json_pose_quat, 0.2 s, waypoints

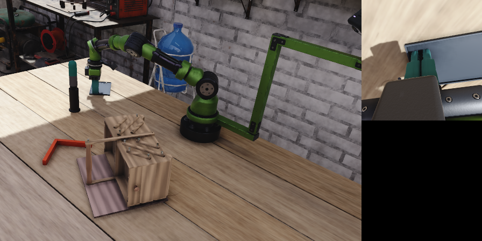R 108 -550 15, 0 0 -100, -68 -73 0, 6. Camera 1016 626 708, -71 -51 -49, -63 77 12
{"arm": {"position": [0.108, -0.550, 0.015], "rotation": [0.001, -0.931, 0.364, -0.001], "gripper": 0.006}}

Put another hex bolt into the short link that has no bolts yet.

{"arm": {"position": [0.108, -0.550, 0.025], "rotation": [0.001, -0.938, 0.346, -0.001], "gripper": 0.000}}
